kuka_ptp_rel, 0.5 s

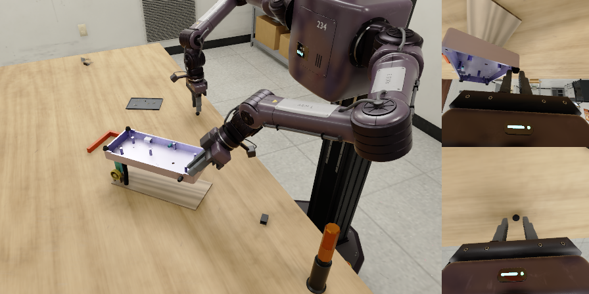R joints 46 89 -74 110 -63 -10 -72, 331 -431 42, 0 0 -100, 1 -100 0, 32. L joints 85 45 -105 118 -38 -45 -55, 532 69 160, 67 -22 -70, 32 95 0, 15. Torso joints 728. Base. Camera 758 763 782, -33 -73 -60, -91 41 0

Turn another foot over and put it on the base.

R: PTP_REL {A1 -0.01, A2 0.06, A3 -0.01, A4 0.08, A5 0.04, A6 -0.02, A7 0.02}
L: PTP_REL {A1 -0.07, A2 0.27, A3 0.05, A4 0.09, A5 0.27, A6 0.26, A7 -0.03}
L: GRIP(29.7)
